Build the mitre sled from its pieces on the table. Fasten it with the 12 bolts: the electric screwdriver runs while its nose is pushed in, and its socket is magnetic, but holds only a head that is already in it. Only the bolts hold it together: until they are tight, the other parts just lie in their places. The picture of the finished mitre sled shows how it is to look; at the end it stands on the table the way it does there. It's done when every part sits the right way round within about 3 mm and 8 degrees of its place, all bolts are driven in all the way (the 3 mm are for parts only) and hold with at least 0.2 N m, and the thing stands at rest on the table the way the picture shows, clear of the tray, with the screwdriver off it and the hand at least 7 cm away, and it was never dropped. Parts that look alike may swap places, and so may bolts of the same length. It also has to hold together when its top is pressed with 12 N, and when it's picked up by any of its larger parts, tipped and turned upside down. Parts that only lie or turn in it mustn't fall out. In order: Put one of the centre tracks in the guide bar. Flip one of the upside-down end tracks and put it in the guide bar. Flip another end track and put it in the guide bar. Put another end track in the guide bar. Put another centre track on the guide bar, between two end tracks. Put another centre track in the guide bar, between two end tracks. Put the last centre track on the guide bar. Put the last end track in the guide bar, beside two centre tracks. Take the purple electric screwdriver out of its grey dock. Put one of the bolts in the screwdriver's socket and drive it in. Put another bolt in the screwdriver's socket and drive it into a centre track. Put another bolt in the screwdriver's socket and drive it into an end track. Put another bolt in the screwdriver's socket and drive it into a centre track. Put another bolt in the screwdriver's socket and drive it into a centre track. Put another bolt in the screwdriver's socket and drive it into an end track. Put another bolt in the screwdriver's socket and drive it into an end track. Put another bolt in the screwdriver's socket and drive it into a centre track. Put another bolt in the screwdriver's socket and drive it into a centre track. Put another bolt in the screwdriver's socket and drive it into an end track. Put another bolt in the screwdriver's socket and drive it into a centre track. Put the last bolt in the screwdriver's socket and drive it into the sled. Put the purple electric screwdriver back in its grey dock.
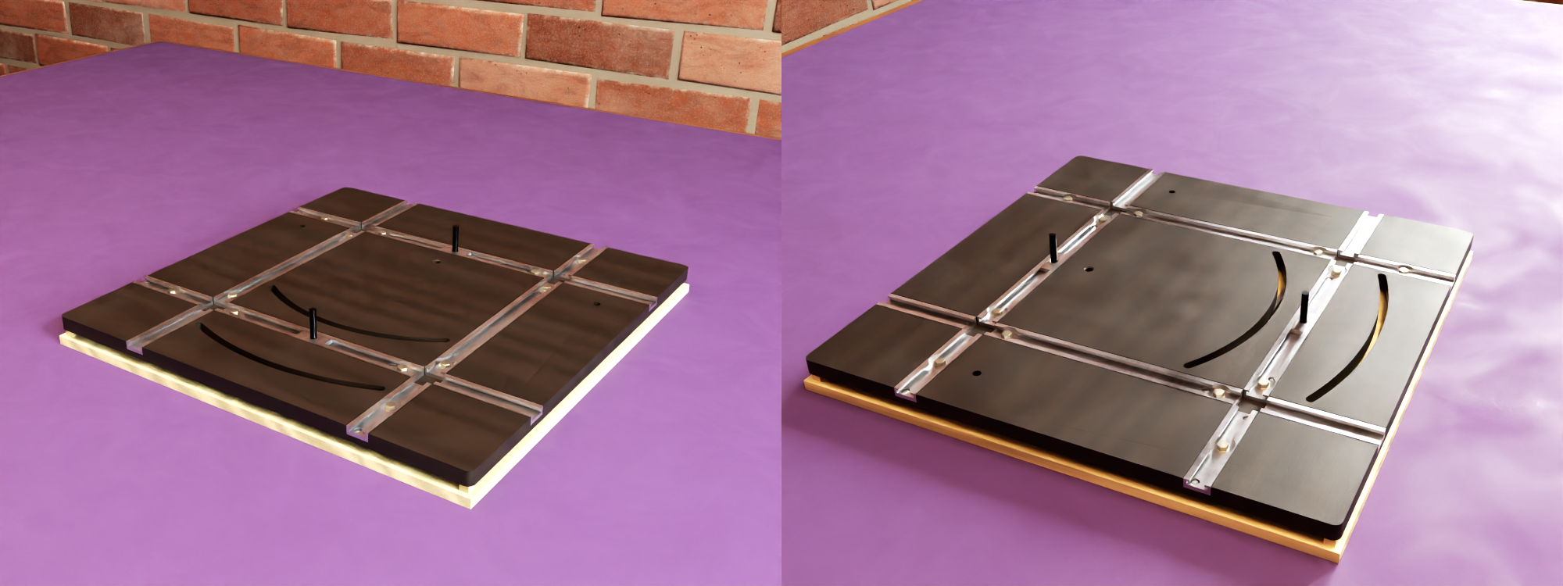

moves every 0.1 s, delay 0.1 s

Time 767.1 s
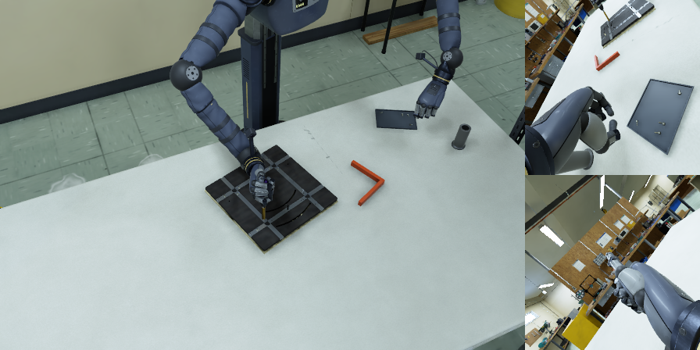C550 R513790478583488445444481419000t564596580i522534563m505530559r488527553l473539571e443745550 L640823590500600500560500580001t517465607i518442608m506457574r490460566l479461559e650731673

R500502501
hold
hold
hold
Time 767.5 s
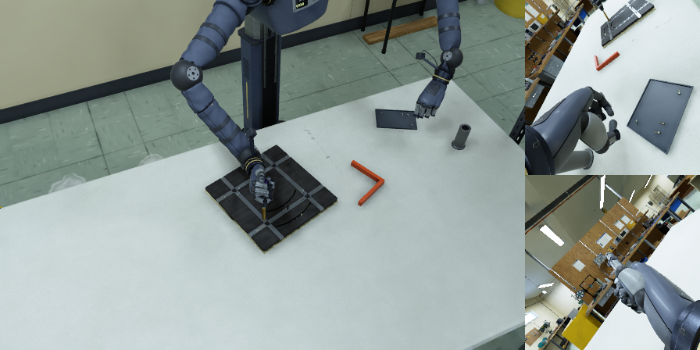C550 R513790478583488445444481419000t564596580i522534562m505530559r489527553l473539571e443745550 L640823591500600500560500580001t517465607i518442608m506457574r490460566l479461559e650731673

hold
hold
hold
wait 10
R499500501
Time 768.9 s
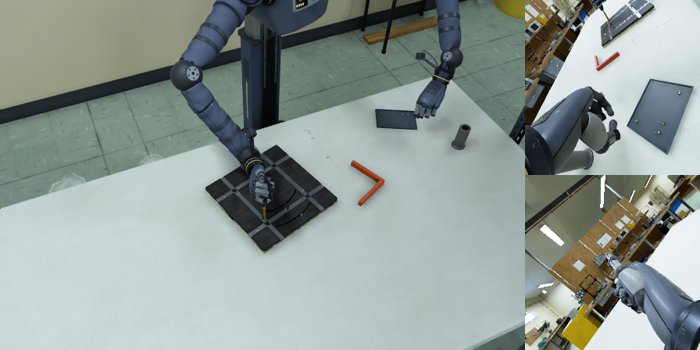C550 R513790478583488445444481419000t564596580i522534562m505530559r489527553l473539571e443745550 L640823591500600500560500580001t517465607i518442608m506457574r490460566l479461559e650731673

R499498501
hold
R500497500
R500498501
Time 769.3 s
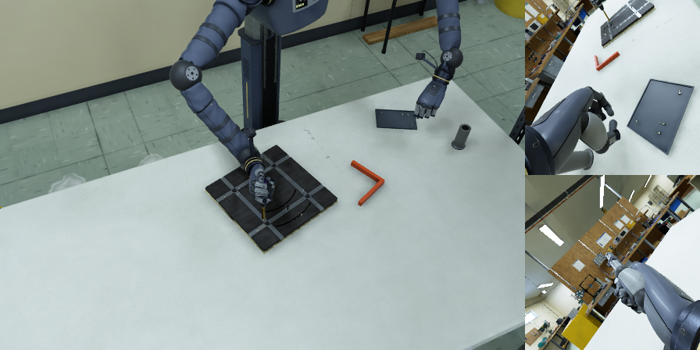C550 R512789478583488445444481419000t564596580i522534562m505530559r489527553l473539571e442745550 L640823590500600500560500580001t517465607i518442608m506457574r490460566l479461559e650731673

R500499501
R500501501
R500503500
hold
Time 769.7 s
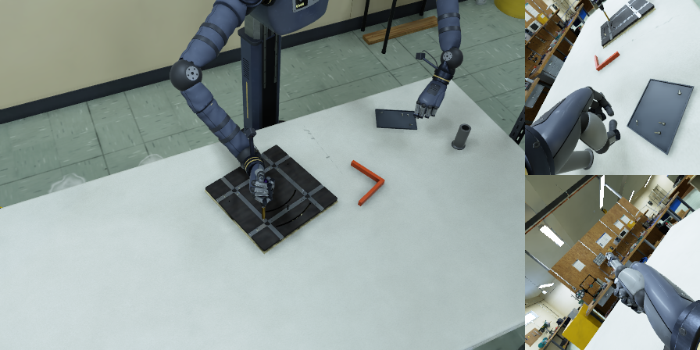C550 R512790478583488445444481419000t564596580i522534562m505530559r489527553l473539571e443746550 L640823590500600500560500580001t517465607i518442608m506457574r490460566l479461559e650731673

R500501501
hold
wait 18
R500500500
R500501500
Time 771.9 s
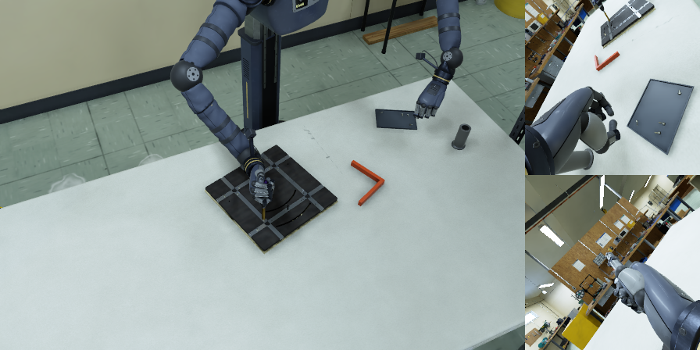C550 R512791478583488445444481419000t564596580i522534562m505530559r489527553l473539571e443746550 L640823590500600500560500580001t517465607i518442608m506457574r490460566l479461559e650731673

R500502500
R500502500
R501504500
R501505500
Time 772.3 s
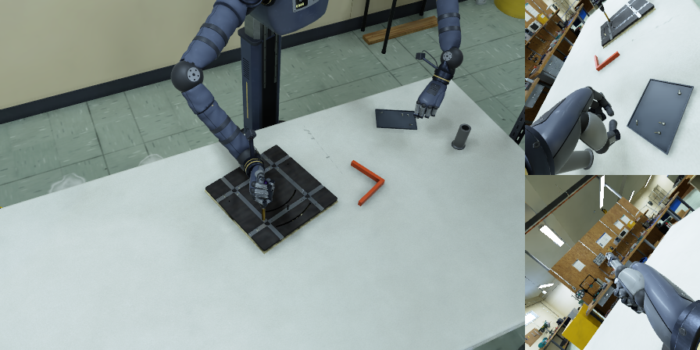C550 R513791478583488445444481419000t564596580i522534562m505530559r489527553l473539571e444746550 L640823591500600500560500580001t517465607i518442608m506457574r490460566l479461559e650731673

R500505499
hold
R500504500
hold
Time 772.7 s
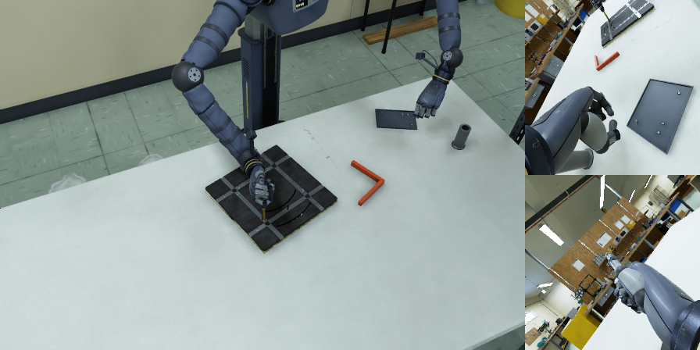C550 R513792478583489445444481419000t564596580i522534562m506530559r489527553l473539571e444747550 L640823591500600500560500580001t517465607i518442608m506457574r490460566l479461559e650731673

R500504501
hold
hold
R500504500
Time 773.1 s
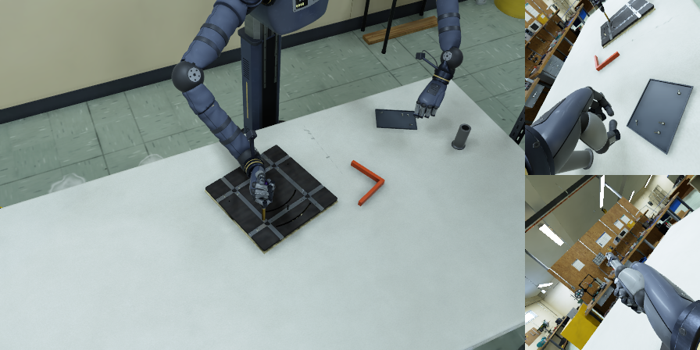C550 R513792478583489445444481420000t564596580i522534562m506530559r489527553l473539571e444747550 L640823591500600500560500580001t517465607i518442608m506457574r490460566l479461559e650731673

hold
hold
R500505500
hold
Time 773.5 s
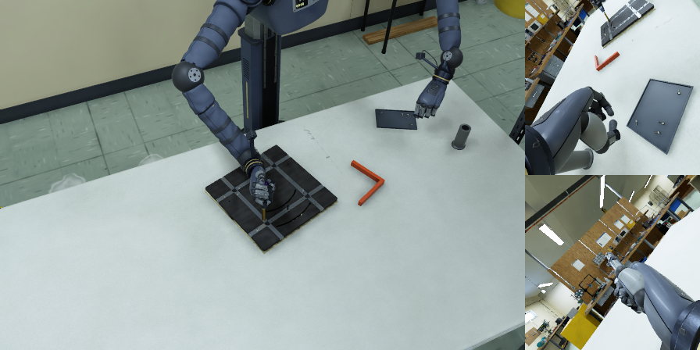C550 R513792478583489445444481419000t564596580i522534562m506530559r489527553l473539571e444747550 L640823591500600500560500580001t517465607i518442608m506457574r490460566l479461559e650731673

hold
hold
hold
hold
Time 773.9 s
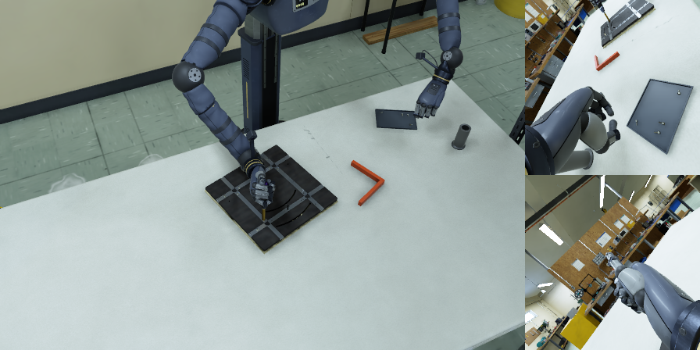C550 R513792478583489445444481419000t564596580i522534562m506530559r489527553l473539571e444747550 L640823591500600500560500580001t517465607i518442608m506457574r490460566l479461559e650731673

hold
hold
hold
hold
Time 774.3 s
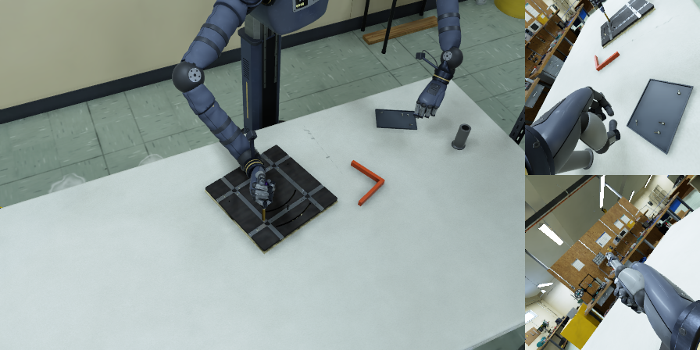C550 R513792478583489445444481419000t564596580i522534562m506530559r489527553l473539571e444747550 L640823591500600500560500580001t517465607i518442608m506457574r490460566l479461559e650731673

hold
hold
hold
hold
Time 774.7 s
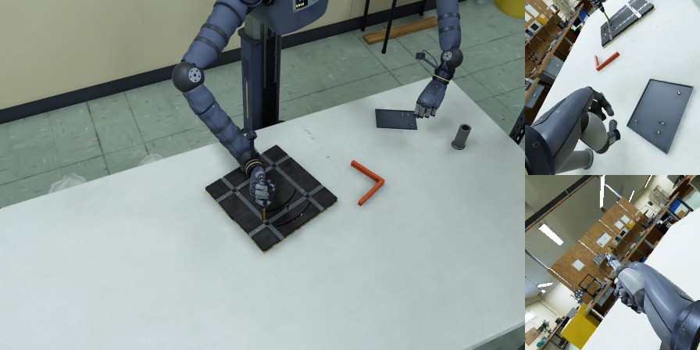C550 R513792478583489445444481419000t564596580i522534562m506530559r489527553l473539571e444747550 L640823591500600500560500580001t517465607i518442608m506457574r490460566l479461559e650731673

hold
hold
hold
R500504501
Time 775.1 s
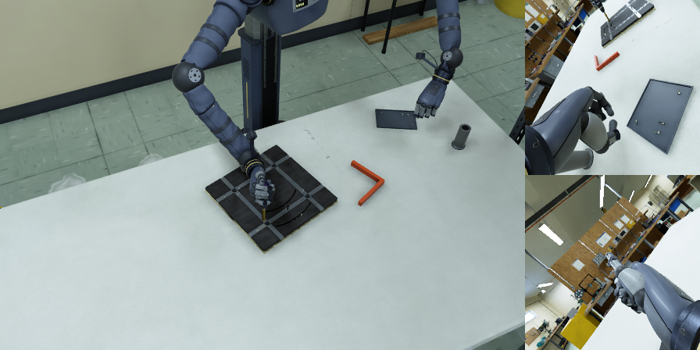C550 R513792478583489445444481419000t564596580i522534562m506530559r489527553l473539571e444747550 L640823591500600500560500580001t517465607i518442608m506457574r490460566l479461559e650731673

hold
hold
R500504500
hold
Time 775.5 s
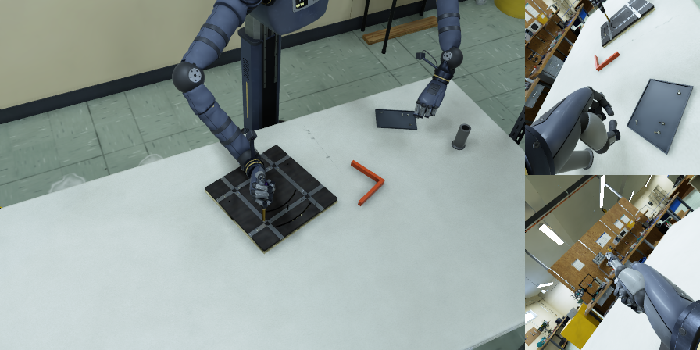C550 R513792478583489445444481419000t564596580i522534562m506530559r489527553l473539571e444747550 L640823591500600500560500580001t517465607i518442608m506457574r490460566l479461559e650731673

R500504501
hold
R500504500
R501505500
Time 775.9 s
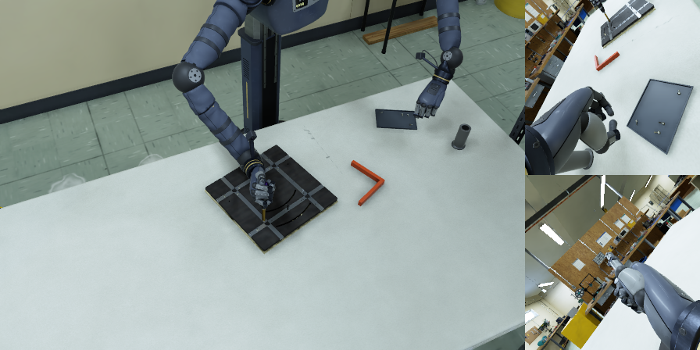C550 R513793478583489445444481419000t564596580i522534562m506530559r489527553l473539571e444747550 L640823591500600500560500580001t517465607i518442608m506457574r490460566l479461559e650731673

hold
R500505500
hold
R500506501
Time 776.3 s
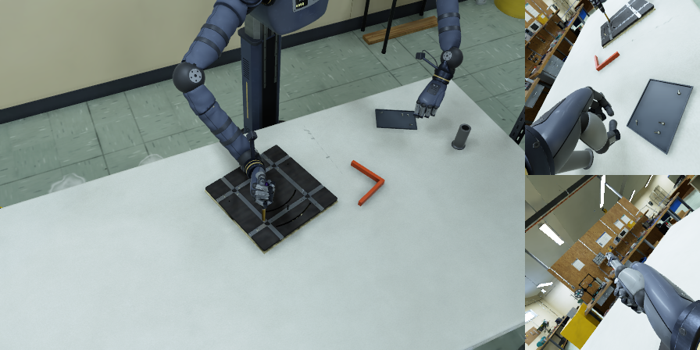C550 R513793478583489445444480419000t564596580i522534563m506530559r489527553l473539571e444747550 L640822591500600500560500580001t517465607i518442608m506457574r490460566l479461559e650731673

hold
hold
hold
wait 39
Le500505503
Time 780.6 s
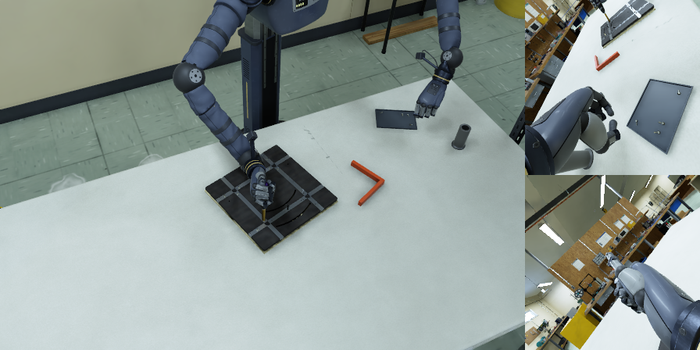C550 R513793478583489445444480420000t564596580i522534563m506530559r489527553l473539571e445748550 L640822591500600500560500580001t517465607i518442608m506457574r490460566l479461559e650731673

Le500512508
Le499518510
Le499520511
Le498520510
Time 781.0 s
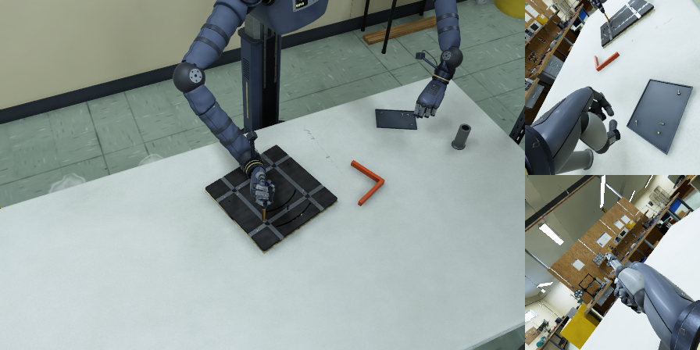C550 R513793478583489445444480420000t564596580i522534562m506530559r489527553l473539571e445748550 L640822591500600500560500580001t517465607i518442608m506457574r490460566l479461559e650737677

Le497521510
Le496521509
Le495522508
Le493521507
